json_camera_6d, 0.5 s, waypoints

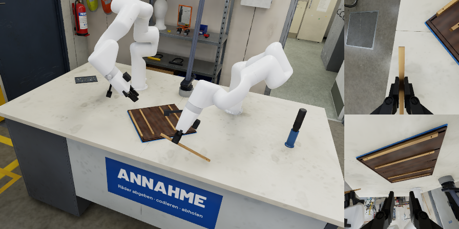R -196 -98 1325, 59 62 52, -6 -60 80, 30. L 22 104 1164, -44 84 32, 17 -27 95, 9. Camera 805, 7 -85 -52
{"right": {"position": [-0.196, -0.098, 1.325], "rotation": [-0.807, 0.502, 0.311, -0.065, -0.598, 0.799], "gripper": 0.030}, "left": {"position": [0.022, 0.104, 1.164], "rotation": [-0.879, -0.476, 0.023, 0.171, -0.270, 0.948], "gripper": 0.009}}

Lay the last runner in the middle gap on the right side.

{"right": {"position": [-0.154, -0.070, 1.303], "rotation": [-0.540, 0.803, -0.253, -0.600, -0.157, 0.785], "gripper": 0.030}, "left": {"position": [-0.014, 0.038, 1.248], "rotation": [-0.683, -0.607, 0.407, 0.449, 0.091, 0.889], "gripper": 0.000}}
